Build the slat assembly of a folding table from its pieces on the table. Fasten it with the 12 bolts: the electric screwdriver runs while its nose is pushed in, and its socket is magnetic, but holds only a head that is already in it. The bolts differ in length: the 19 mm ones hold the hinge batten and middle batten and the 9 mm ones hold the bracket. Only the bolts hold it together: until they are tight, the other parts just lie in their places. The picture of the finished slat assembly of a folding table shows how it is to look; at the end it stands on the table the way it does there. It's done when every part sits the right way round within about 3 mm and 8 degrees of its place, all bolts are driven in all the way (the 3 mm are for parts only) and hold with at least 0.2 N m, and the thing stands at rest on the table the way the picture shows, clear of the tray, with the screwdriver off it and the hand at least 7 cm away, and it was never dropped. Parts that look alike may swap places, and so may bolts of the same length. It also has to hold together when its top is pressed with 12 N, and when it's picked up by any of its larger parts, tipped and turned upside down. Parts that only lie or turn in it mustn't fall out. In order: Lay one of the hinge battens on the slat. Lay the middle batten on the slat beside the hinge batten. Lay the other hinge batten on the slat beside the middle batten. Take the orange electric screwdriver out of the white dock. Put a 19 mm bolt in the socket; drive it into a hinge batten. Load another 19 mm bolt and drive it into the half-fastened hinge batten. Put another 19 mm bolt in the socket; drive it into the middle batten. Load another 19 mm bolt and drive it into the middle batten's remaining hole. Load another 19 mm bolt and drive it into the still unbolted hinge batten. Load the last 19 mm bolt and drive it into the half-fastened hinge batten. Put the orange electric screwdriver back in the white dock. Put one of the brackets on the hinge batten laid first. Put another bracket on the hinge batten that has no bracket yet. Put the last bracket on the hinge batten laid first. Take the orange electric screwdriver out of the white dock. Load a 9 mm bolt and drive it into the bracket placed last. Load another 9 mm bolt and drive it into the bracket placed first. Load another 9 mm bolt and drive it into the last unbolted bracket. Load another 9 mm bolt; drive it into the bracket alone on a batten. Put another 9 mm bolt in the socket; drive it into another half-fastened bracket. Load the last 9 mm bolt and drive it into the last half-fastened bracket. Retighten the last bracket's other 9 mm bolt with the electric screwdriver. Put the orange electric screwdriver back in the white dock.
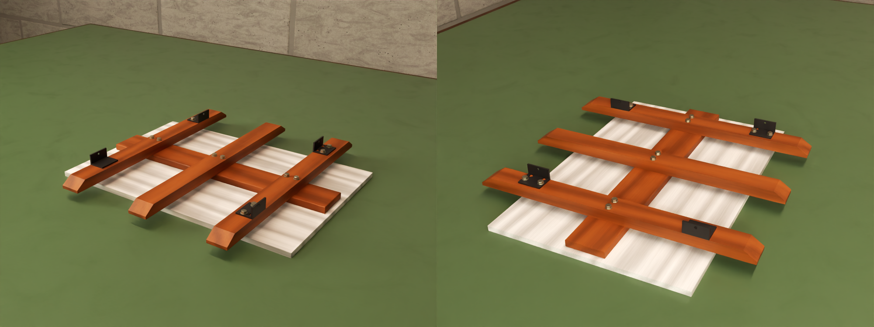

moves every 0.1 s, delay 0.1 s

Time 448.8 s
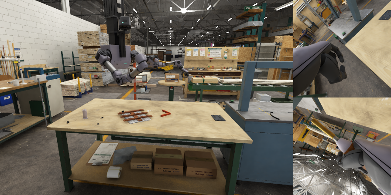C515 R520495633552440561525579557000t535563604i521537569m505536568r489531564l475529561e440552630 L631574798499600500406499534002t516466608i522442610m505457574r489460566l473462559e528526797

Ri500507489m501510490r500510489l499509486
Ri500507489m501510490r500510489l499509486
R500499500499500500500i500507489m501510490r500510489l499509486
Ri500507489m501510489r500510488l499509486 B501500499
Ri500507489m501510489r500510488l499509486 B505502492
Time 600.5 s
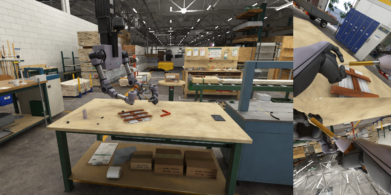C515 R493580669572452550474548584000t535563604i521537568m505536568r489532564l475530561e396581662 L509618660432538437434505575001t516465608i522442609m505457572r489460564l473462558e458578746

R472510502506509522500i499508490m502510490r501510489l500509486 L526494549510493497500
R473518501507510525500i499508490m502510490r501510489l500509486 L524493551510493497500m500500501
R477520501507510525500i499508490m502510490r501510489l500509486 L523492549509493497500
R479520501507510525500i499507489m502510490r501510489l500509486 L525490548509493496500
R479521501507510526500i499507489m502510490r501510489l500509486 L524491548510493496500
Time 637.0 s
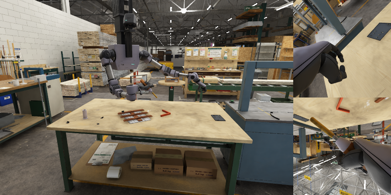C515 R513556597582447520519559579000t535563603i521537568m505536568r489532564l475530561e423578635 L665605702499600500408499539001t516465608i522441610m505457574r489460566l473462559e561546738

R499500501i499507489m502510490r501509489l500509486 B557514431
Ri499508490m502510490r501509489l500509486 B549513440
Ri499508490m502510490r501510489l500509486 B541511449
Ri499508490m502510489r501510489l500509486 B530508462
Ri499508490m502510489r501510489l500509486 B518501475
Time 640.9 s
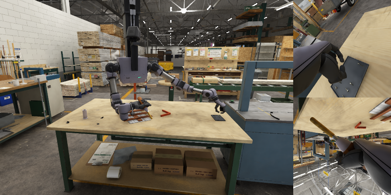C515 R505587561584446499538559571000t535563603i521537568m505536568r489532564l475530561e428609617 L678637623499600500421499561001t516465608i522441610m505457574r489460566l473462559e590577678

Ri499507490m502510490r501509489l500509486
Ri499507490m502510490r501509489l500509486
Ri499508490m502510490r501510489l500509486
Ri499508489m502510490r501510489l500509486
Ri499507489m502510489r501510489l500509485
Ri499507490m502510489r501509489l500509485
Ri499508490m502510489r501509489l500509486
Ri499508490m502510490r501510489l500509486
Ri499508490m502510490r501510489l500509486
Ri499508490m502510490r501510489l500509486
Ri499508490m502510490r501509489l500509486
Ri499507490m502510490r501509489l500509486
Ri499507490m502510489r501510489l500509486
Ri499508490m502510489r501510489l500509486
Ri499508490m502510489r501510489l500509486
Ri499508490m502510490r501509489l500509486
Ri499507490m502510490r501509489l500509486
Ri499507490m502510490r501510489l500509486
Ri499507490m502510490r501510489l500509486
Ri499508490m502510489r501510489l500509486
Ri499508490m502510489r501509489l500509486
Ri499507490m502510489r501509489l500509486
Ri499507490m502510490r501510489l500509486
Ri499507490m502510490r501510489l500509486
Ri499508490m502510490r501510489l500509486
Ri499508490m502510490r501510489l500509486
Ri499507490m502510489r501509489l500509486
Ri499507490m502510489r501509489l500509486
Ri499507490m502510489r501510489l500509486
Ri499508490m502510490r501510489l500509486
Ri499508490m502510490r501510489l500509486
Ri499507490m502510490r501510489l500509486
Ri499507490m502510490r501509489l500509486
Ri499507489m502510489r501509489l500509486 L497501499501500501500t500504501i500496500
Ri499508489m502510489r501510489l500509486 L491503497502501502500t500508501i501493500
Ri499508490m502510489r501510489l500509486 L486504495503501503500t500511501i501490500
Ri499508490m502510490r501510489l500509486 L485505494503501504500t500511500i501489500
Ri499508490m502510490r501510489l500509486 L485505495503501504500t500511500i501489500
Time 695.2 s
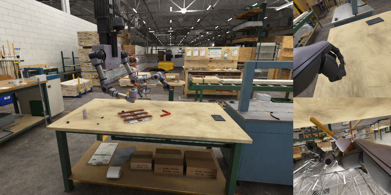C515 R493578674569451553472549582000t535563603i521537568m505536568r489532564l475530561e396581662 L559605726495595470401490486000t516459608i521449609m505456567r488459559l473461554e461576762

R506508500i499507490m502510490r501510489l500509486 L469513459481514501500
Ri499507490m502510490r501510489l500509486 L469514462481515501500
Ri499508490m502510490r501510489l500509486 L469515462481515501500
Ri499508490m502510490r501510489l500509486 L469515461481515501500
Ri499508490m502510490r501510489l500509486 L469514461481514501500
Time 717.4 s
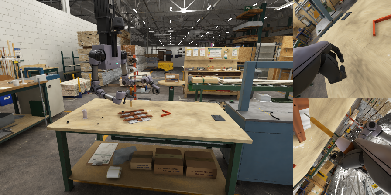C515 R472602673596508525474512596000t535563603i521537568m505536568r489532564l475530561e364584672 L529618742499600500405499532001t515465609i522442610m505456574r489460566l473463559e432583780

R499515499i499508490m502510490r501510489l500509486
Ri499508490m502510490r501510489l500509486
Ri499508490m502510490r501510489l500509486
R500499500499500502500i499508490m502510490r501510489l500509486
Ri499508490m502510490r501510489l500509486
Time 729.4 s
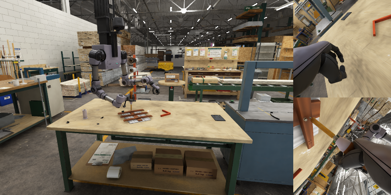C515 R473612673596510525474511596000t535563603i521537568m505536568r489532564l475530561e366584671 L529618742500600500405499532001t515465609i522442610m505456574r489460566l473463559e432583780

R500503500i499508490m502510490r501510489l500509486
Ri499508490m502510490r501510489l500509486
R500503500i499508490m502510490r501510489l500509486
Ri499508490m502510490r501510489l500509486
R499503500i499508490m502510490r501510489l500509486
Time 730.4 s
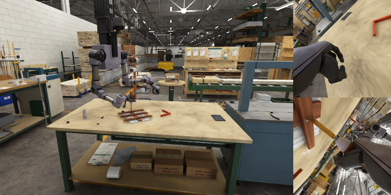C515 R473613673596510525474511596000t535563603i521537568m505536568r489532564l475530561e366584671 L529618742499600500405499532001t515465609i522442610m505456574r489460566l473463559e432583780

R500503500i499508490m502510490r501510489l500509486
R499503500i499508490m502510490r501510489l500509486
Ri499508490m502510490r501510489l500509486
R499503500i499508490m502510490r501510489l500509486
Ri499508490m502510490r501510489l500509486
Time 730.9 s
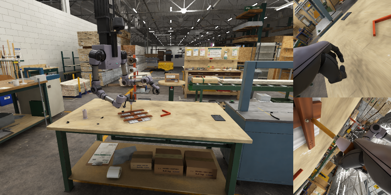C515 R473613673596510525474511596000t535563603i521537568m505536568r489532564l475530561e366584671 L529618742499600500405499532001t515465609i522442610m505456574r489460566l473463559e432583780

R500504500i499508490m502510490r501510489l500509486
Ri499508490m502510490r501510489l500509486
Ri499508490m502510490r501510489l500509486
Ri499508490m502510490r501510489l500509486
Ri499508490m502510490r501510489l500509486
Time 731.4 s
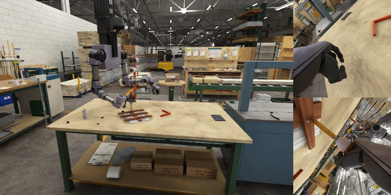C515 R473614673596511525474511596000t535563603i521537568m505536568r489532564l475530561e366584671 L529618742499600500405499532001t515465609i522442610m505456574r489460566l473463559e432583780

R499503500i499508490m502510490r501510489l500509486
Ri499508490m502510490r501510489l500509486
Ri499508490m502510490r501510489l500509486
Ri499508490m502510490r501510489l500509486
R499504500i499508490m502510490r501510489l500509486
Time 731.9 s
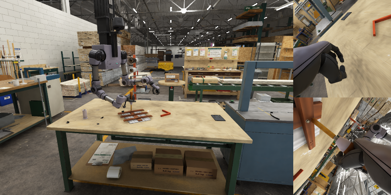C515 R473614673596510525474511596000t535563603i521537568m505536568r489532564l475530561e366584671 L529618742499600500405499532001t515465609i522442610m505456574r489460566l473463559e432583780

Ri499508490m502510490r501510489l500509486
Ri499508490m502510490r501510489l500509486
Ri499508490m502510490r501510489l500509486
Ri499508490m502510490r501510489l500509486
Ri499508490m502510490r501510489l500509486
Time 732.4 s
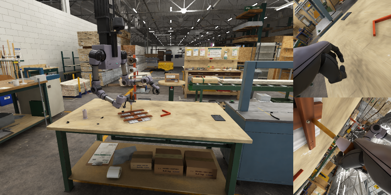C515 R473614673596510525474511596000t535563603i521537568m505536568r489532564l475530561e366584671 L529618742499600500405499532001t515465609i522442610m505456574r489460566l473463559e432583780

Ri499508490m502510490r501510489l500509486
R500504500i499508490m502510490r501510489l500509486
Ri499508490m502510490r501510489l500509486
Ri499508490m502510490r501510489l500509486
Ri499508490m502510490r501510489l500509486
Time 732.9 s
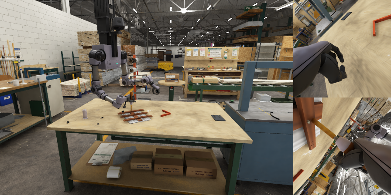C515 R473615673596511525474511596000t535563603i521537568m505536568r489532564l475530561e366584671 L529618742500600500405499532001t515465609i522442610m505456574r489460566l473463559e432583780

Ri499508490m502510490r501510489l500509486
Ri499508490m502510490r501510489l500509486
Ri499508490m502510490r501510489l500509486
R499503500i499508490m502510490r501510489l500509486
Ri499508490m502509489r501509489l500509486
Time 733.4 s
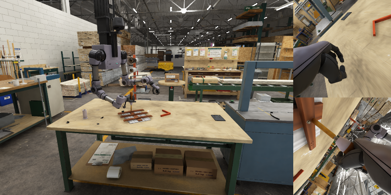C515 R473615673596511525474511596000t535563603i521538568m505536568r489532564l475530561e366584671 L529618742499600500405499532001t515465609i522442610m505456574r489460566l473463559e432583780

Ri499508490m502509489r502509489l500509486
Ri499508490m502509489r502509489l500509486
Ri499508490m502509489r502509489l500509486
R499504500i499508490m502509489r502509489l500509486
Ri499508490m502509489r502509489l500509486
Ri499508490m502510490r502509489l500509486
Ri499508490m502510490r502509489l500509486
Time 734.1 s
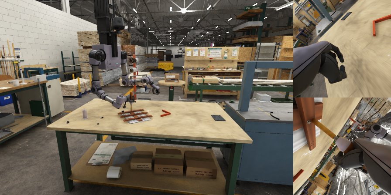C515 R473615673596511525474511596000t535563603i521538568m505536568r489532564l475530561e366584671 L529618742500600500405499532001t515465609i522442610m505456574r489460566l473463559e432583780

Ri499507490m502509490r502509489l500509486
Ri499507490m502509489r502509489l500509486
Ri499507490m502509489r502509489l500509486
Ri499507490m502509489r502509489l500509486
Ri499507490m502509490r502509489l500509486
Ri499507490m502510490r502509489l500509486
Ri499507490m502510490r502509489l500509486
Ri499507490m502509489r502509489l500509486
Ri499507490m502509489r502509489l500509486
Ri499507490m502509489r502509489l500509485
Ri499507490m502510490r502509489l500509485
R497501501499500496500i499507490m502510490r502509489l500509485
R494497502498500494500i499507490m502510490r502509489l500509486
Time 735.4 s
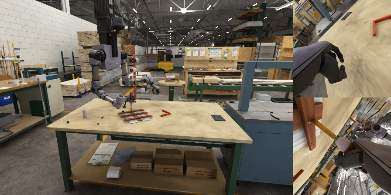C515 R473615673596511525474511596000t535563603i521537568m505536568r489532564l475530561e366584671 L529618742500600500405499532001t515465609i522442610m505456574r489460566l473463559e432583780

R490495504496500490500i499507490m502509490r502509489l500509486
R485495506494499486500i499507490m502509489r502509489l500509486
R481496508493499482500i499507490m502509489r502509489l500509486
R479498509492500480500i499507490m502509489r502509489l500509486
R479499509491500480500i499507490m502510490r502510489l500509486
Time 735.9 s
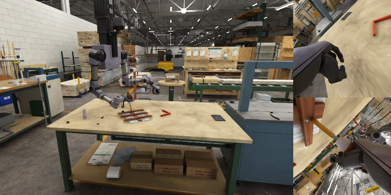C515 R466611676597493525477524594000t535563603i521537568m505536568r489532564l475530561e360583674 L529618742499600500405499532001t515465609i522442610m505456574r489460566l473463559e432583780

R480500509491500481500i499507490m502510490r502510489l500509485
R483502507493500483500i499507490m502510490r502510489l500509485
R487502505495500487500i499507490m502510490r502509489l500509486
R492501503496499491500i499507490m502510490r502509489l500509486
R496499502i499507490m502510490r502510489l500509486
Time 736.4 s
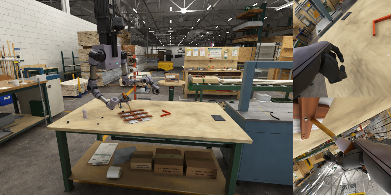C515 R457610680592470526486539591000t535563603i521537568m505536568r489532564l475530561e353581679 L529618742499600500405499532001t515465609i522442610m505456574r489460566l473463559e432583780

R498496501i499507490m502510490r502510489l500509486
R497492501i499507490m502510490r502510489l500509486
R495492501i499507490m502509490r502509489l500509485
R496495501i499507490m502509490r502509489l500509485
Ri499507490m502510490r502510489l500509486
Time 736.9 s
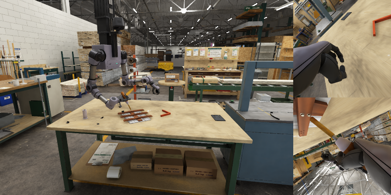C515 R455608680591468528487541590000t535563603i521537568m505536568r489532564l475530561e351581680 L529618742499600500405499532001t515465609i522442610m505456574r489460566l473463559e432583780

Ri499507490m502510490r502510489l500509486
R501500500i499507490m502510490r502510489l500509486
Ri499507490m502509490r502510489l500509485
Ri499507490m502509490r502510489l500509485
Ri499507490m502509489r502510489l500509485
Ri499507490m502510489r502510489l500509486
Ri499507490m502510490r502510489l500509486
Ri499507490m502510490r502510489l500509486
Ri499507490m502510490r502510489l500509486
Ri499507490m502510490r502510489l500509486
Ri499507490m502510490r502510489l500509485
Ri499507490m502510490r502510489l500509485
Ri499507490m502510490r502510489l500509486
Ri499507490m502510490r502510489l500509486
Ri499507490m502510490r502510489l500509486
Ri499507490m502509490r502510489l500509486
Ri499507490m502509490r502510489l500509485
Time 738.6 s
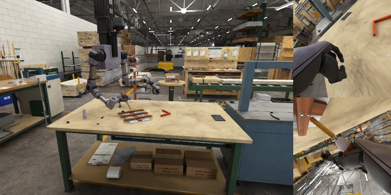C515 R455608680590468528487541590000t535563603i521537568m505536568r489532564l475530561e350581680 L529618742499600500405499532001t515465609i522442610m505456574r489460566l473463559e432583780

Ri499507490m502510490r502510489l500509485
Ri499507490m502510490r502510489l500509486
Ri499507490m502510490r502510489l500509486
Ri499507490m502509490r502510489l500509486
Ri499507490m502509489r502510489l500509486
Ri499507490m502509489r502510489l500509486
Ri499507490m502510490r502510489l500509486
Ri499507490m502510490r502510489l500509486
Ri499507490m502510490r502510489l500509486
Ri499507490m502510490r502510489l500509485
Ri499507490m502510490r502510489l500509485
Ri499507490m502510490r502510489l500509486
Ri499507490m502510490r502510489l500509486
Ri499507490m502510490r502510489l500509486
Ri499507490m502510490r502510489l500509485
Ri499507490m502510490r502510489l500509485
Ri499507490m502510490r502510489l500509486
Ri499507490m502510490r502510489l500509486
Ri499507490m502509490r502510489l500509486
Ri499507490m502509490r502510489l500509486
Ri499507490m502510490r502510489l500509485
Ri499507490m502510490r502510489l500509485
Ri499507490m502510490r502510489l500509486
Ri499507490m502509490r502510489l500509486
Ri499507490m502509489r502510489l500509486
Ri499507490m502509489r502510489l500509486
Ri499507490m502510490r502510489l500509486
Ri499507490m502510490r502510489l500509486
Ri499507490m502510490r502510489l500509486
Ri499507490m502510490r502510489l500509485
Ri499507490m502510490r502510489l500509485
Ri499507490m502510490r502510489l500509486
Ri499507490m502510490r502510489l500509486
Ri499507490m502510490r502510489l500509486
Ri499507490m502510490r502510489l500509486
Ri499507490m502510490r502510489l500509485
Ri499507490m502509490r502510489l500509485
Ri499507490m502509490r502510489l500509486
Ri499507490m502510490r502510489l500509486
Ri499507490m502510490r502510489l500509486
Ri499507490m502510490r502510489l500509486
Ri499507490m502509490r502510489l500509485
Ri499507490m502509490r502510489l500509485
Ri499507490m502509490r502510489l500509486
Ri499507490m502510490r502510489l500509486
Ri499507490m502510490r502510489l500509486
Ri499507490m502509489r502510489l500509486
Ri499507490m502509489r502510489l500509486
Ri499507490m502509490r502510489l500509486
Ri499507490m502510490r502510489l500509486
Ri499507490m502510490r502510489l500509486
Ri499507490m502510490r502510489l500509485
Ri499507490m502510490r502510489l500509485
Ri499507490m502510490r502510489l500509486
Ri499507490m502510490r502510489l500509486
Ri499507490m502510490r502510489l500509486
R500499500i499507490m502510490r502510489l500509486 L500499500
R500490499i499507490m502510490r502510489l500509485 L500492499
R500479497500501502500i499507490m502510490r502510489l500509485 L501483499
R501471488503505505500i499507490m502510490r502510489l500509486 L501472499
R502469477506510508500i499507490m502510490r502510489l500509486 L500465499500499500500
R502471466508514511500i499507490m502509490r502510489l500509486 L499465499
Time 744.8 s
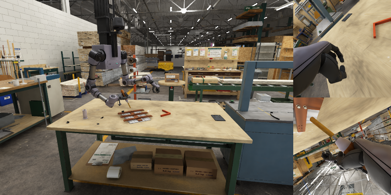C515 R455601678592470525488539591000t535563603i521537568m505536568r489532564l475530561e348580680 L529612742500600500405500532001t515465609i522442610m505456574r489460566l473463559e434582781

R503474460509515512500i499507490m502509490r502510489l500509486 L499472498
R502475458510516513500i499507490m502509490r502510489l500509486 L500483498
R502474458511517513500i499507490m502510490r502510489l500509485 L500492499
R502475459511517513500i499507490m502510490r502510489l500509485
R504476460510517513500i499507490m502509490r502510489l500509486
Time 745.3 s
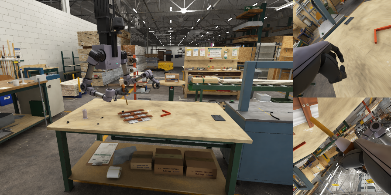C515 R457588658599489497506524597000t535563603i521537568m505536568r489532564l475530561e338577670 L529600741500600500405500531001t515465609i522442610m505456574r489460566l473463559e438582781

R505478465508515511500i499507490m502509489r502510490l500509486
R503481471507513509500i499507490m502509489r502510490l500509486
R501489484505508506500i499507490m502510490r502510489l500509486
R500495493i499507490m502510490r502510489l500509486
Ri499507490m502510490r502510489l500509486
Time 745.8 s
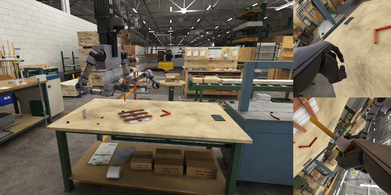C515 R459579642596508474525513596000t535563603i521537568m505536568r489532564l475530561e333574655 L529600741500600500405500531001t515465609i522442610m505456574r489460566l473463559e438582781

Ri499507490m502509490r502510489l500509486
Ri499507490m502509490r502510489l500509486
Ri499507490m502510490r502510489l500509486
Ri499507490m502510490r502510489l500509486 B496497495
Ri499507490m502510490r502510489l500509485 B487491485
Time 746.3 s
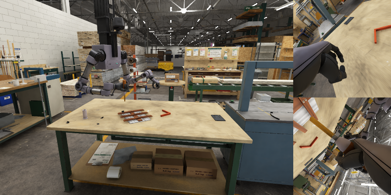C515 R459579641596508473525513596000t535563603i521537568m505536568r489532564l475530561e333574655 L529600741500600500405500531001t515465609i522442610m505456574r489460566l473463559e438582781

Ri499507490m502509490r502510489l500509485 B476484472
Ri499507490m502509489r502510489l500509486 L496502499500500500500 B466478461
Ri499507490m502509489r502510489l500509486 B457473451
Ri499507490m502510490r502510489l500509486 B450469443
Ri499507490m502510490r502510489l500509486 B445467437
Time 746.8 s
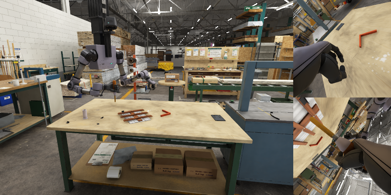C515 R430579632592508462537513592000t535563603i521537568m505536568r489532564l475530561e311574660 L512600723500600500410500543001t515465609i522442610m505456574r489460566l473463559e428582774

Ri499507490m502510490r502510489l500509486 B441465433
Ri499507490m502509490r502510489l500509486 L498501501 B441465434
Ri499507490m502509490r502510489l500509486 B441464434
Ri499507490m502510490r502510489l500509486 B444466436
Ri499507490m502510490r502510489l500509486 B451470444
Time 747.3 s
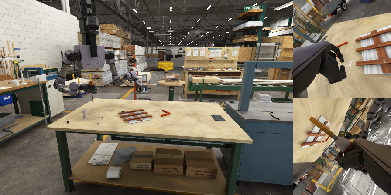C515 R373579626581509442557513581000t535563603i521537568m505536568r489532564l475530561e265574680 L474600695500600501422499563001t515465609i522442610m505456574r489460566l473463559e405582764

Ri499507490m502510490r502509489l500509486 B458474451
Ri499507490m502509490r502509489l500509486 B467479462
Ri499507490m502509490r502510489l500509486 B476485472
Ri499507490m502509490r502510489l500509486 B487492485
Ri499507490m502510490r502510489l500509486
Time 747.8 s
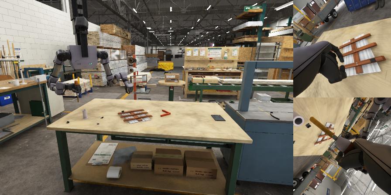C515 R338579629571509430568513572000t535563603i521537568m505536568r489532564l475530561e236574701 L448600682500600501432500573001t515465609i522442610m505456574r489460566l473463559e388582761

Ri499507490m502510490r502510489l500509486
Ri499507490m502509490r502510489l500509486
Ri499507490m502509490r502510489l500509486
Ri499507490m502509490r502510489l500509486
Ri499507490m502510490r502510489l500509486
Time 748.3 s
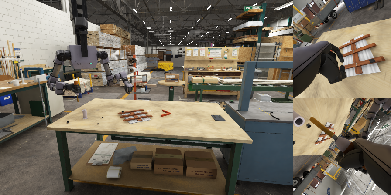C515 R338579629571508430569513572000t535563603i521537568m505536568r489532564l475530561e235574702 L448600682500600500432500573001t515465609i522442610m505456574r489460566l473463559e388582761

Ri499507490m502510490r502510489l500509486
Ri499507490m502509490r502510489l500509486
Ri499507490m502509490r502510489l500509486
Ri499507490m502509490r502510489l500509486
Ri499507490m502510490r502510489l500509486
Ri499507490m502510490r502510489l500509486
Ri499507490m502509490r502510489l500509486
Ri499507490m502509490r502510489l500509486
Ri499507490m502509490r502510489l500509486
Ri499507490m502509490r502510489l500509486
Ri499507490m502509490r502510489l500509486
Ri499507490m502509490r502510489l500509486
Ri499507490m502509490r502510489l500509486
Ri499507490m502509490r502510489l500509486
Ri499507490m502509490r502510489l500509486
Ri499507490m502509490r502510489l500509486
Ri499507490m502509490r502510489l500509486
R502501499i499507490m502509490r502510489l500509486
R508506496i499507490m502509490r502510489l500509486
R516512494i499507490m502509490r502510489l500509486
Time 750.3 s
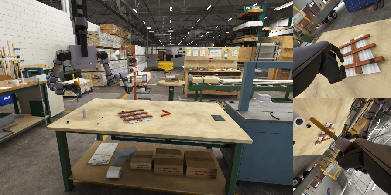C515 R338579629571508430569513572000t535563603i521537568m505536568r489532564l475530561e235574702 L448600682500600500432500573001t515465609i522442610m505456574r489460566l473463559e387582761

R520516492i499507490m502509490r502510489l500509486
R522518491501499500500i499507490m502509490r502510489l500509486
R522517490i499507490m502509490r502510489l500509486
R523518490i499507490m502509490r502510489l500509486
R521519491501499501500i499507490m502509490r502510489l500509486
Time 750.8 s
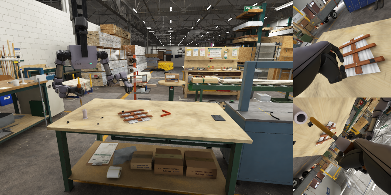C515 R348587625572508431568512572000t535563603i521537568m505536568r489532564l475530561e250580702 L448600682500600500432500573001t515465609i522442610m505456574r489460566l473463559e387582761

R517521493i499507490m502509490r502510489l500509486
R508525496i499507490m502509490r502510489l500509486
R502528499i499507490m502509490r502510489l500509486
R500528500i499507490m502509490r502510489l500509486
R500527500i499507490m502509490r502510489l500509486
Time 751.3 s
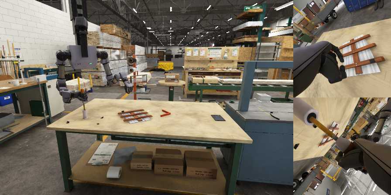C515 R355599622572508431568512573000t535563603i521537568m505536568r489532564l475530561e261583701 L448600682500600500432500573001t515465609i522442610m505456574r489460566l473463559e387582761

R500527500i499507490m502509490r502510489l500509486
R498525501i499507490m502509490r502510489l500509486
R499515501i499507490m502509490r502510489l500509486
Ri499507490m502509490r502510490l500509486
Ri499507490m502509490r502510490l500509486
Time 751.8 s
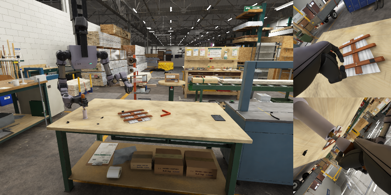C515 R355611622572508431568512573000t535563603i521537568m505536568r489532564l475530561e264583701 L448600682500600500432500573001t515465609i522442610m505456574r489460566l473463559e387582761

Ri499507490m502509490r502510489l500509486
Ri499507490m502509490r502510489l500509486
Ri499507490m502509490r502510489l500509486
Ri499507490m502509490r502510489l500509486
Ri499507490m502509490r502510489l500509486
Ri499507490m502509490r502510489l500509486
Ri499508490m502509490r502510489l500509486
Ri499508490m502509490r502510489l500509486
Ri499507490m502509490r502510489l500509486
Ri499507490m502509490r502510489l500509486
Ri499507490m502509490r502510489l500509486
Ri499508490m502509490r502510489l500509486
Ri499508490m502509490r502510489l500509486
Ri499507490m502509490r502510489l500509486
Ri499507490m502509490r502510489l500509486
R500502500i499507490m502509490r502510489l500509486
R500504500i499508490m502509490r502510489l500509486
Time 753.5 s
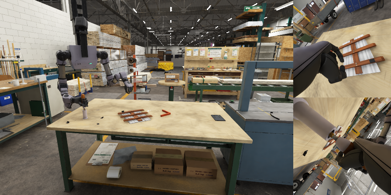C515 R355611622572508431568512573000t535563603i521537568m505536568r489532564l475530561e264583701 L448600682500600500432500573001t515465609i522442610m505456574r489460566l473463559e387582761

R500504500i499508490m502509490r502510489l500509486
R499504500i499508490m502509490r502510489l500509486
R499504500i499507490m502509490r502510489l500509486
R500504500i499507490m502509490r502510489l500509486
R501504500i499508490m502509490r502510489l500509486
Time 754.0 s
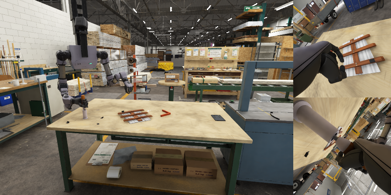C515 R354614622572508431568512573000t535563603i521537568m505536568r489532564l475530561e264583701 L448600682500600500432500573001t515465609i522442610m505456574r489460566l473463559e387582761

R501504500i499508490m502509490r502510489l500509486
R500505500i499508490m503509490r502509489l500509486
R500505499i499507490m503509490r502509489l500509486
R501506499i499507490m503509490r502510489l500509486
R501506500i499508490m503509490r502510489l500509486
